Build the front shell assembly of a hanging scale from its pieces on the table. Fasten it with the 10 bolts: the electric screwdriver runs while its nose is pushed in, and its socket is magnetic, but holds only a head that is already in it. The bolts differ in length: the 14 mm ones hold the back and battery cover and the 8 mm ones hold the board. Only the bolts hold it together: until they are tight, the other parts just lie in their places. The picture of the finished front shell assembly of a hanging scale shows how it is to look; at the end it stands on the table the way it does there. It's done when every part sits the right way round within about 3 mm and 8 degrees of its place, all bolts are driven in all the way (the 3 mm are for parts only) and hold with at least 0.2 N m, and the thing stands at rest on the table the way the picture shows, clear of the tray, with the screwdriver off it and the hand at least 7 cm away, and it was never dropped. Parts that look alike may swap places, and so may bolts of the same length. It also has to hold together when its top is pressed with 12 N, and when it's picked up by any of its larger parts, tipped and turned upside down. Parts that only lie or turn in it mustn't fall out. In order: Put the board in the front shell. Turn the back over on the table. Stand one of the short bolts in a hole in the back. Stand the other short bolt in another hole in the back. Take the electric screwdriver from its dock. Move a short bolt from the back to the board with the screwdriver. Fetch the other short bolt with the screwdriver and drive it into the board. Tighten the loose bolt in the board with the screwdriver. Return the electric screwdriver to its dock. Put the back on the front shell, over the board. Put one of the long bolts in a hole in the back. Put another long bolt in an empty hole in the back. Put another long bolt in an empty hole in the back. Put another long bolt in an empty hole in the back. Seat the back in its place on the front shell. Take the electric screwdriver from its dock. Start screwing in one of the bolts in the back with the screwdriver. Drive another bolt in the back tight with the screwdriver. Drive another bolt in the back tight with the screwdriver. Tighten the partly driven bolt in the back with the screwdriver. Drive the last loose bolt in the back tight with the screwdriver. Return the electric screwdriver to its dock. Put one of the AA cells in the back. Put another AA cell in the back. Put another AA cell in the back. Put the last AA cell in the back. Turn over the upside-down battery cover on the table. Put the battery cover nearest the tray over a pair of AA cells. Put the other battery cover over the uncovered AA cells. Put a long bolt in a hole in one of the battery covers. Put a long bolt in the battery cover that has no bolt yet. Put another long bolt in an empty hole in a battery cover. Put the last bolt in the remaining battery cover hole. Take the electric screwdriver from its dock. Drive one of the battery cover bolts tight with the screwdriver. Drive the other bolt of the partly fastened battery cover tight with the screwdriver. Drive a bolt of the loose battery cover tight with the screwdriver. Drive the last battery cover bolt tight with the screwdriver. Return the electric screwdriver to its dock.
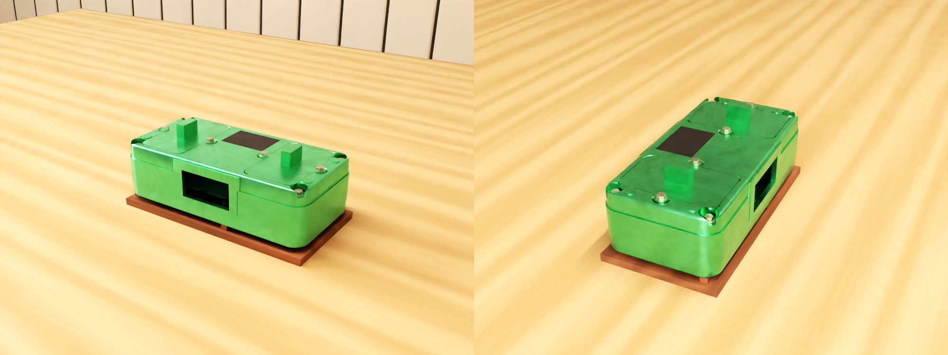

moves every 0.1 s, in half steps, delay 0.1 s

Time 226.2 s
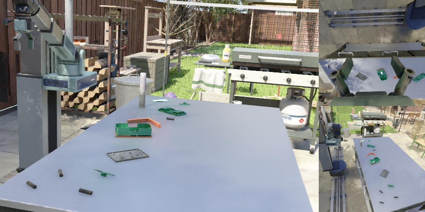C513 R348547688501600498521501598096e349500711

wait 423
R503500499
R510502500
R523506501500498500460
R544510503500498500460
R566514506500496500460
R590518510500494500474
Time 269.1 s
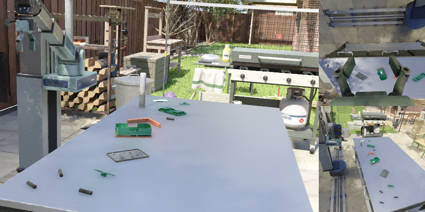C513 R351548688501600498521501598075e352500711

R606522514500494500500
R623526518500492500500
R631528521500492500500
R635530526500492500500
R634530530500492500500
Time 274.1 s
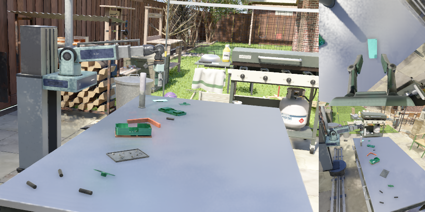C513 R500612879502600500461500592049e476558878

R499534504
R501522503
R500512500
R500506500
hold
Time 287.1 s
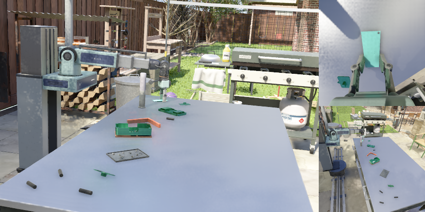C513 R510637883502600501461499592038e485579881

R501464496500504500500
R506462485500510500500
R511466469500518500500
R520474449500528500500
R525478430500538500500
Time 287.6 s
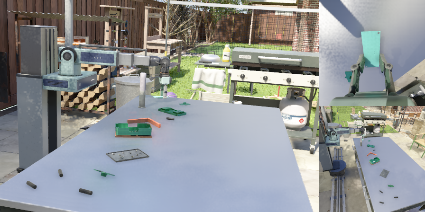C513 R511630880502600502467499594038e486573879

R529480414497548501500
R529484404497554501500
R529486396499556502500
R527488393500558500500
R523488390500558500500
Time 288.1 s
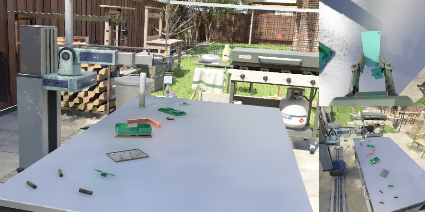C513 R518627861501600501502499600038e492570865

R520490388498558499500
R517490386498556499500
R515490385498556499500
R511490384500556500500
R508492385500558500500
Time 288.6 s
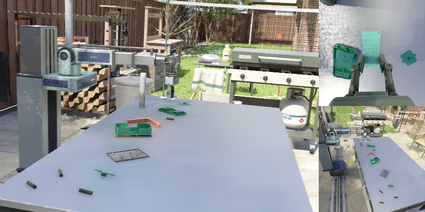C513 R522625837502600500543499590038e497568844

R505492382500558500500
R502494383499558502500
R497494382499556502500
R495494383497556501500
R490494382498556499500
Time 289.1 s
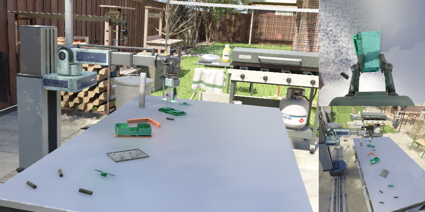C513 R523623813502600500576499565038e499567823

R486494382498556499500
R484494381500556500500
R480494380500556500500
R476494382500554500500
R470494383500554500500
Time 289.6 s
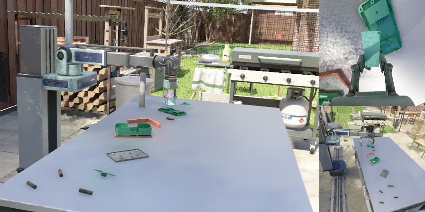C513 R520622788502600500596498530038e498566801

R467494384499554502500
R466492383499556502500
R462492381497556501500
R460492381498554499500
R454494382498554499500
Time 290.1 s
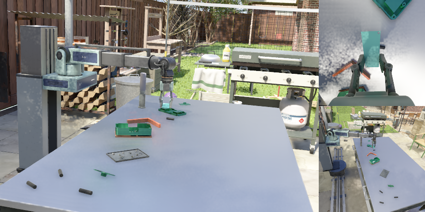C513 R513620763501600499599498490038e493564779

R453496384500554500500
R449496386500554500500
R446496387499554502500
R442496389499554502500
R439496391499554502500
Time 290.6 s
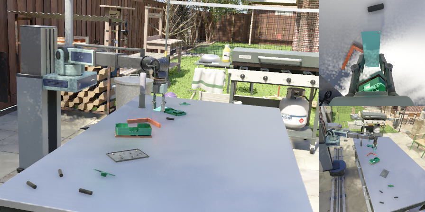C513 R503619738501600499588498452038e485563757

R436494391500552500500
R433494392500552500500
R429494394498552499500
R425496396497552501500
R421498399499552502500
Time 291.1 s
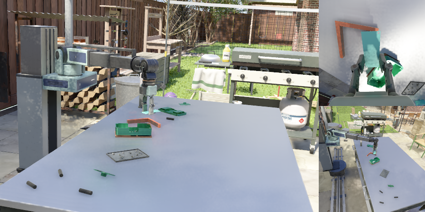C513 R489618715501600499563499423038e474563736

R420498400500552500500
R421502403500552500500
R423504410500548500500
R432508422499542502500
R442512436499534502500
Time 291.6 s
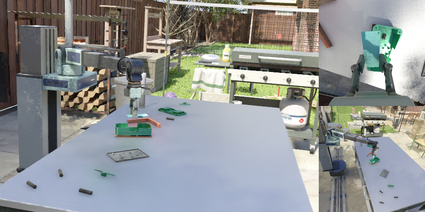C513 R473618695501600499531499405038e461562717

R456518454499526502500
R470524470500516500500
R482528483500510500500
R493526493
R498520499
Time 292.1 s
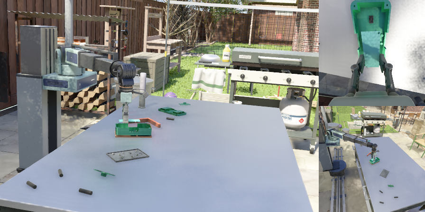C513 R465623687500600499516499401038e453566708

R500514500
hold
hold
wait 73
R498502499
R496506499503500499500
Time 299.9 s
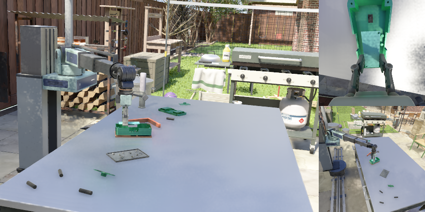C513 R465625686500600499515499401038e453568708

R493512500
R493516500
R496518499502500501500
R498518499
R500518500
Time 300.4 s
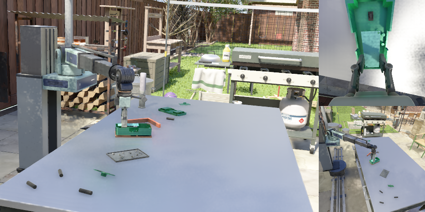C513 R464628686500600500516500401038e452570708

R500518500
R500518500
R500518500
R500516500
R500516500
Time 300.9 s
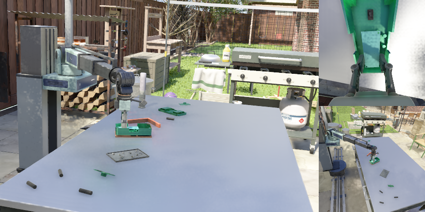C513 R464632686500600501516501401038e452574707

R500514500
R500512500
R500508500
hold
hold
